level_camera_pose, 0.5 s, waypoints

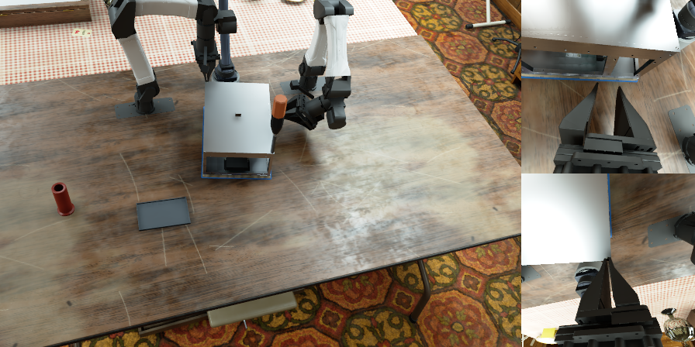R -71 1174 1334, 0 100 1, -98 0 -18, 5. L 182 1239 1266, -73 68 7, 10 0 100, 32. Camera 2071, 7 78 63, 100 -9 0
R482793583500600501402500482005 L545810566427568507510500600032

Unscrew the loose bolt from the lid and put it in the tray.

R482793583500600500402500480020
